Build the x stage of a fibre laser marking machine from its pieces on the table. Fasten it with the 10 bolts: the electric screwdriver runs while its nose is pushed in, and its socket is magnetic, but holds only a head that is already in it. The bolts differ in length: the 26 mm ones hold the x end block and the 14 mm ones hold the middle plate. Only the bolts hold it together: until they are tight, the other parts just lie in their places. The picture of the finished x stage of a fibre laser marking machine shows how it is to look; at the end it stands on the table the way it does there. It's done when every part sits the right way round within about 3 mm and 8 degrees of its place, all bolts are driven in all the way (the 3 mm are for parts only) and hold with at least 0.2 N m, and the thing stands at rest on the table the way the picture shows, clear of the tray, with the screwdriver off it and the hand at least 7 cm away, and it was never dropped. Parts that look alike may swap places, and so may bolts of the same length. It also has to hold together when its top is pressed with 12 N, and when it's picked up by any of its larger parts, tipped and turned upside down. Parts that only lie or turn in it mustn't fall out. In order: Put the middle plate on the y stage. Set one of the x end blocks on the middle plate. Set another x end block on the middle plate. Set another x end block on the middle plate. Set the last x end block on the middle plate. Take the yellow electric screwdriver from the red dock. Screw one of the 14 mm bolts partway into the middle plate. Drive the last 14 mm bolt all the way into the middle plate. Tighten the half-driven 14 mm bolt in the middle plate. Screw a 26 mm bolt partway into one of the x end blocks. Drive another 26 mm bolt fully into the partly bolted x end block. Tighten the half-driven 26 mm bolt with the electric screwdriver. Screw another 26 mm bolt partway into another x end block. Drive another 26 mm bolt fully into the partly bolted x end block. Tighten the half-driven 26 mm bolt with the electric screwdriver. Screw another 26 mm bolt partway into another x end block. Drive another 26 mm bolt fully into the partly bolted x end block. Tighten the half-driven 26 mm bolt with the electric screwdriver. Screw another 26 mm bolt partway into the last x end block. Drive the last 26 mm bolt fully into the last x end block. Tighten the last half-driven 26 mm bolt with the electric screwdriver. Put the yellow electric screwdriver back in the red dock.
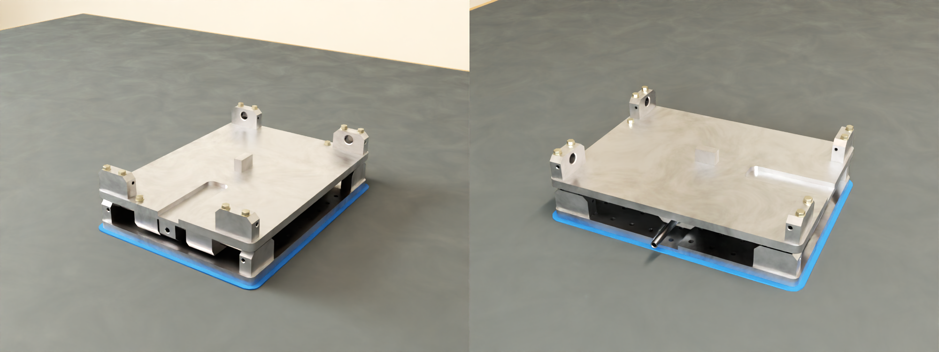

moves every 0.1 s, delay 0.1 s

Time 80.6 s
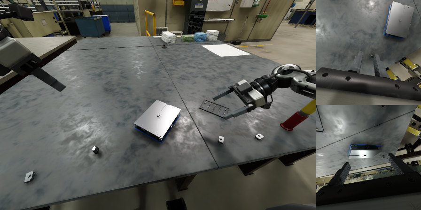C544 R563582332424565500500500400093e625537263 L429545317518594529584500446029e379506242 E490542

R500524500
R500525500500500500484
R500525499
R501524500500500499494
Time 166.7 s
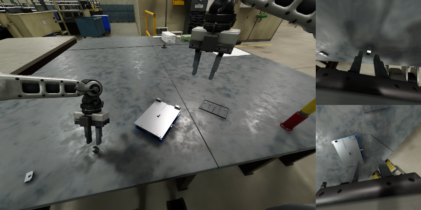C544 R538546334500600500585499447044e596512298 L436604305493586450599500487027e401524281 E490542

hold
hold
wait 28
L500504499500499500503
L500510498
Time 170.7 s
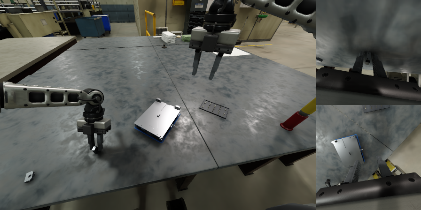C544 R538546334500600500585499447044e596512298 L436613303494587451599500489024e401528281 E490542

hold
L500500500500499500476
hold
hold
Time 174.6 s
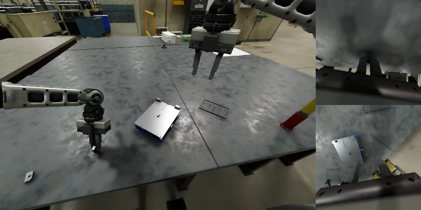C544 R538546334500600500585499447044e596512298 L436610303495587451599499489010e400526280 E490542

L501489501503501490500
L503493502504501488500
L504496503506501486500
L503498503507501484500
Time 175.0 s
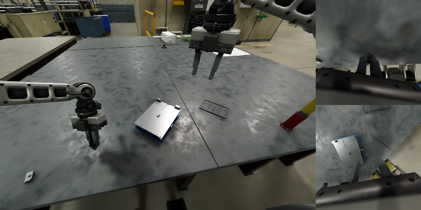C544 R538546334500600500585500447044e596512298 L437606304508589456598484487010e393526274 E490542

L503499503508500484500
L504500504509500484500
L504500504510500484500
L503499504510499484500
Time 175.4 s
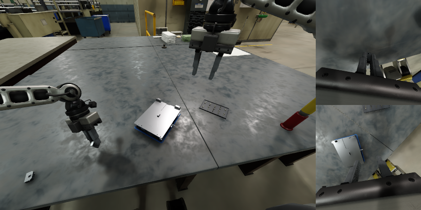C544 R538546334500600500585500447044e596512298 L439606305530590467591463483010e385529266 E490542

L503499504510498485500
L503499505511497486500
L503498505512496486500
L503498504512495486500
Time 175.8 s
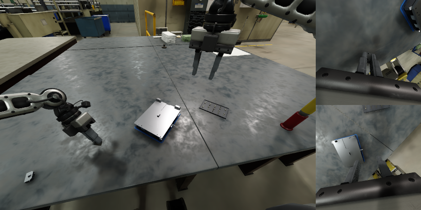C544 R538546334500600500585500447044e596512298 L440605307551585483582447478010e379534256 E490542

L502498504513495488500
L502498505513494489500
L502498506514493490500
L502498506514492491500
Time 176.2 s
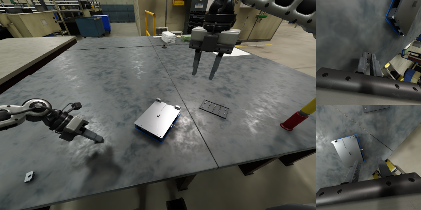C544 R538546334500600500585500447044e596512298 L441604309566575504573437473010e374538245 E490542

L501497506514491493500
L500498505514490494500
L500498506514489496500
L499498506514488498500
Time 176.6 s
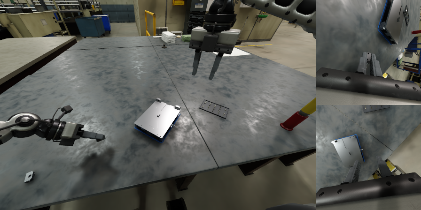C544 R538546334500600500585500447044e596512298 L442603312571565529571436470010e372540236 E490542

L498498506514487499500
L498499505513487501500
L500499506511488503500e499488500
L504498505507492502500e501478514
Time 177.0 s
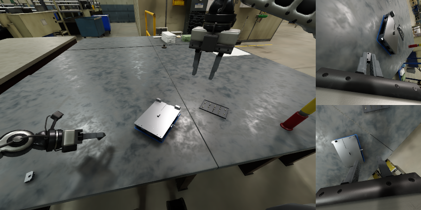C544 R538546334500600500585499447044e597512298 L441603314562557554577443472010e371538232 E490542

Re500499498 L502498502504495501500e503471521
L496500501503496501500e503475516
L493497502503495502500e502485505
L497498501503496503500e500497500
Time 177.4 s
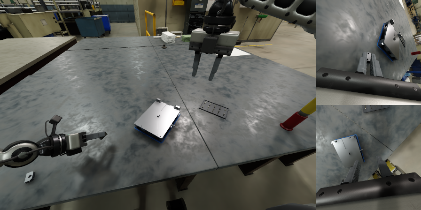C544 R538546334500600500585499447044e596512298 L441602316557553563580446474010e372529237 E490542

L498502500502497503500
L499500501502497502500e500498502
L499500502503495502500
L498499503505491505500e501500505
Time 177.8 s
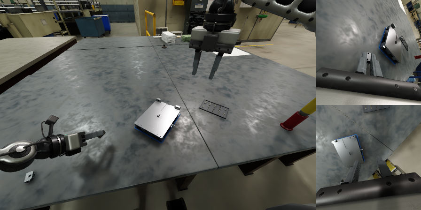C544 R538546334500600500585499447044e596511298 L440602316551553568583450477010e372529238 E490542

L497499504506488508500
L495500503506487511500e503503513
Re500501500 L495500503506487512500e504508513
L495500503505487512500e505511516
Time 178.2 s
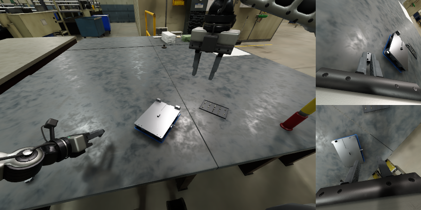C544 R538547334500600500585499447044e597512298 L438603318531552580592463488010e374531243 E490542

L495500503504487513500e506512518
Re500498500 L495499503502488514500e508512522
L495499503501488514500e510513523
L495501503501489513500e511513523
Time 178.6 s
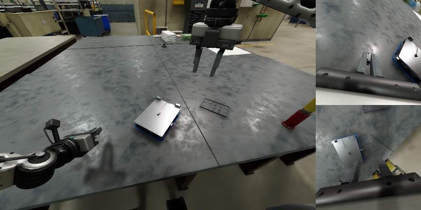C544 R538544334500600500585500447044e596510298 L436600319505552586598483505010e377534252 E490542

L496506504500491511500e511516520
L497509506500494509500e509517514
L497511505500496506500e507517508
L498507503500498503500
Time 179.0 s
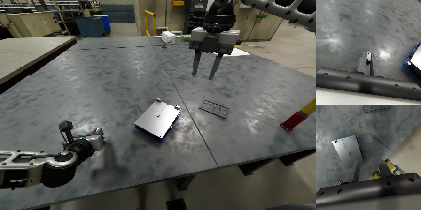C544 R538546334500600500585499447044e597511298 L435605321487551585599498516010e381543259 E490542

hold
hold
hold
hold
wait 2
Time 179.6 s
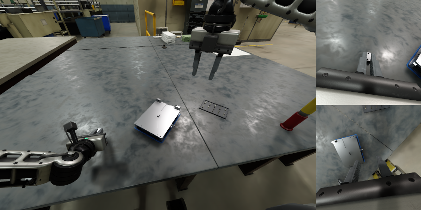C544 R538546334500600500585499447044e597511298 L435606321485551585599500517010e382543259 E490542

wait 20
L500503502
L499508505
L499511506
L500511506
L500509505
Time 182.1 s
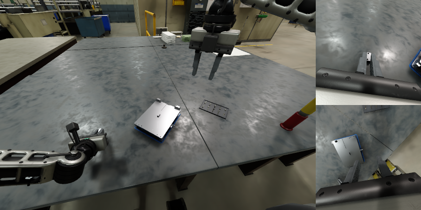C544 R538546334500600500585499447044e597511298 L434609323485551585599500517010e383545261 E490542

L499508503
L499506501
L500505500
hold
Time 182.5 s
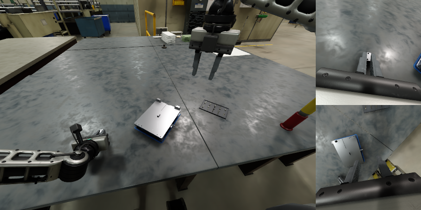C544 R538546334500600500585499447044e597511298 L434613324485551585598500517010e383546261 E490542

L500501500
L500500500500499500515
L500500500500499500512
hold
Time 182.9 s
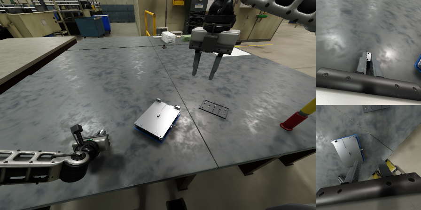C544 R538546334500600500585499447044e597511298 L434613324485551585598500518023e384547261 E490542

hold
hold
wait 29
L500496498
L501488494
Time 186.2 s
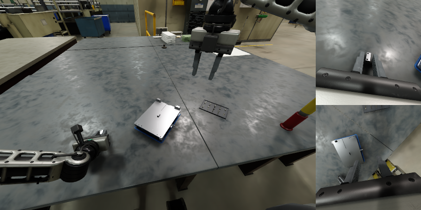C544 R538546334500600500585499447044e597511298 L434612324485551585598500518022e383547261 E490542

L501482491498500500500
L501483492495500499500
L501487495492500499505
L501491498489500498500
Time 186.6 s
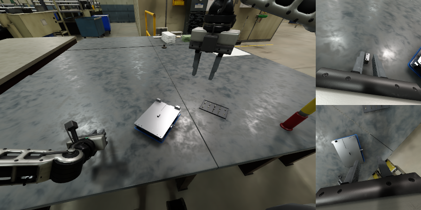C544 R538546334500600500585499447044e597511298 L435606321485557581598500518026e381541259 E490542

L500494500487500498500
L500497501484500497500
L499499502483500497500
L499500503483500497500
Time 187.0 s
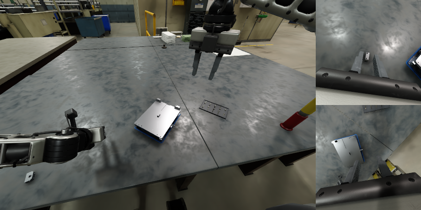C544 R538546334500600500585499447044e597511298 L434604321488574566598500518027e381534259 E490542

L500502502484500497500
L501503502486499497503
L500504501490499498500
L500503500496500499496e502495503
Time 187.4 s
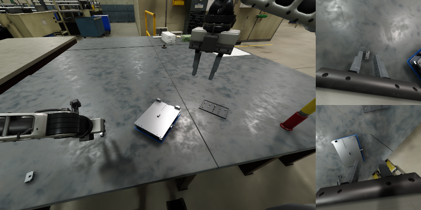C544 R538546334500600500585499447044e596511298 L434605322490586550598500519030e382530261 E490542

hold
hold
hold
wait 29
L499502501499500500503
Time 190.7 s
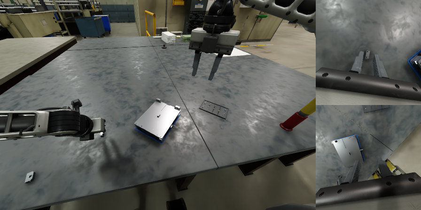C544 R538546334500600500585499447044e597511298 L434606322491586550598500518026e382529262 E490542

L499508502
L499513502500500500495
L499512502500500500500
L500510502
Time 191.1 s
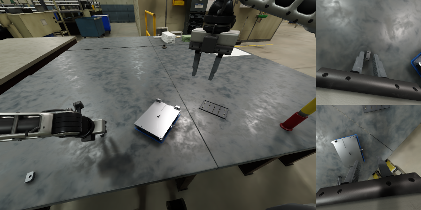C544 R538546334500600500585499447044e597511298 L434610323491587549598500518024e383531263 E490542

L500508502
L500507501
L499506501
L499505501
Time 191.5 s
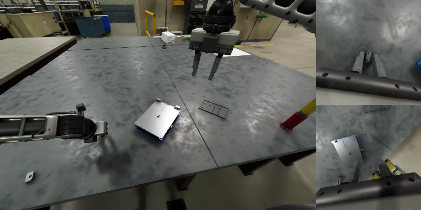C544 R538546334500600500585499447044e597511298 L434613324491587549598500518024e384533264 E490542

hold
hold
L501500500500500500476
hold
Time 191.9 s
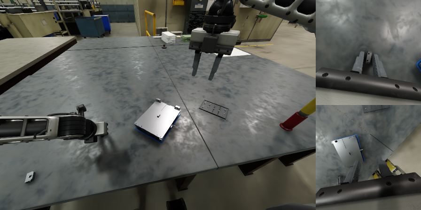C544 R538546334500600500585499447044e597511298 L434614324491587549598500518010e384533264 E490542

hold
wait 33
L500497500
L502488499500499500500
L507479499500497500500
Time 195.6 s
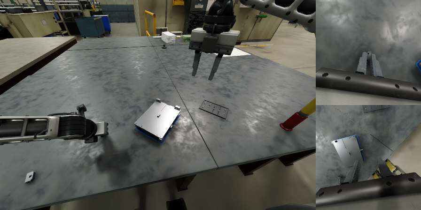C544 R538546334500600500585499447044e597511298 L434613324491587549598500519010e384532264 E490542

L516475499500494500500
L524475498499491500500
L532477497499488500500
L538479495500486500500e533489533
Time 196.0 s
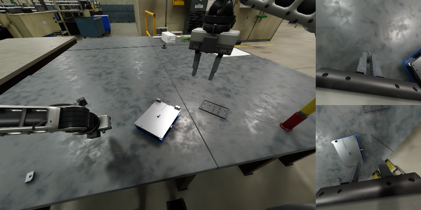C544 R538546334500600500585499447044e597511298 L442602323486587547596500529010e390528271 E490542

L542481495500485500500
L545483494500484500500
L547485494500484500500
L548488493500484500500
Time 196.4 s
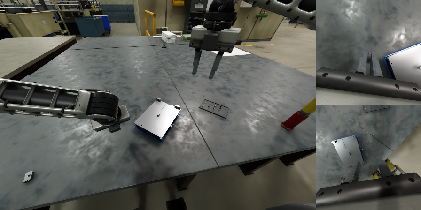C544 R538545334500600500585499447044e596511298 L461593320475587543586500551010e410524286 E490542

L548491494500484500500
L548493494500484500500
L548496494500484500500
L547499494500485500500e556498508
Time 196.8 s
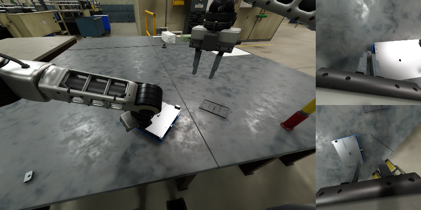C544 R538545334501600500585499447044e596511298 L482589317465587535571500570010e434526294 E490542

L543504494500487499500e553494503
L537508495500488499500
L525514498500491500500
L514515500500495500500
